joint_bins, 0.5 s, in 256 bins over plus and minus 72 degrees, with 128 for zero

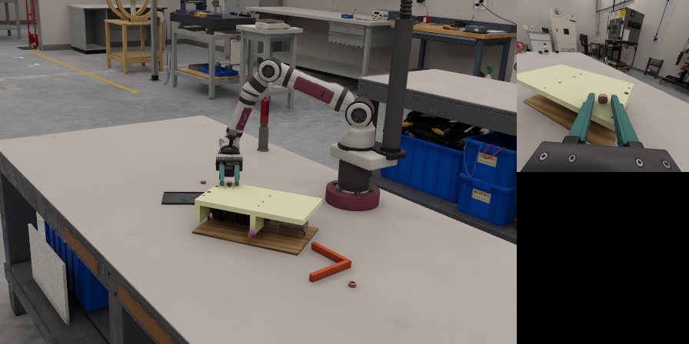R joints 48 63 96 39 104 -13, 401 -101 107, 53 83 -17, 84 -54 0, 30. Camera 1306 1280 699, -56 -77 -32, -81 58 4

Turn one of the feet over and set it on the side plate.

126 119 133 131 114 139 97
